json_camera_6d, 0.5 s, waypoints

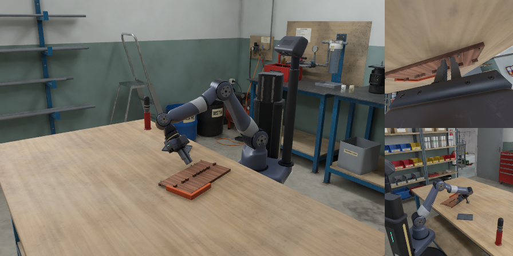R -19 154 1596, 54 83 -16, 61 -25 75, 11. Base. Camera 660, 0 -95 -30
{"arm": {"position": [-0.019, 0.154, 1.596], "rotation": [-0.580, 0.499, 0.644, 0.612, -0.255, 0.749], "gripper": 0.011}, "base": [0.000, 0.000, 0.000]}

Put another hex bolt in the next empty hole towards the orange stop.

{"arm": {"position": [-0.023, 0.144, 1.593], "rotation": [-0.581, 0.499, 0.643, 0.612, -0.254, 0.749], "gripper": 0.011}, "base": [0.000, 0.000, 0.000]}
